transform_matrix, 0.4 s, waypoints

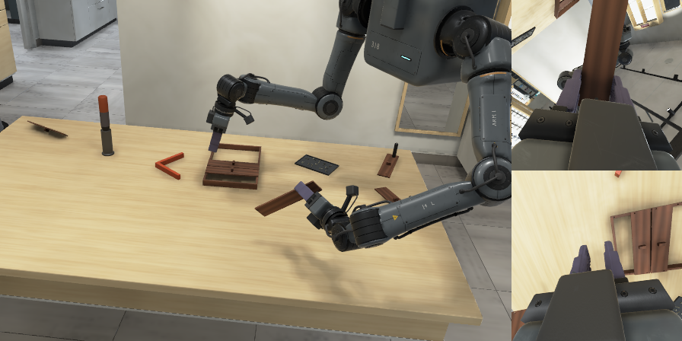R 499 -303 176, 22 -8 -97, -48 -88 -4, 26. L 387 105 207, 0 -100 1, 71 0 71, 47. Base. Camera 1030 1065 893, -40 -78 -48, -90 42 6
right matrix: 0.847 -0.482 0.222 0.499 -0.478 -0.875 -0.076 -0.303 0.231 -0.042 -0.972 0.176; gripper: 0.026
left matrix: 0.707 0.708 0.002 0.387 -0.003 0.005 -1.000 0.105 -0.708 0.707 0.005 0.207; gripper: 0.047
base: 0.000 0.000 0.000

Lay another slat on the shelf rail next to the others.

right matrix: 0.843 -0.038 0.537 0.556 -0.010 -0.998 -0.055 -0.234 0.538 0.040 -0.842 0.243
left matrix: 0.707 0.707 -0.003 0.387 -0.001 -0.003 -1.000 0.104 -0.707 0.707 -0.001 0.207; gripper: 0.037
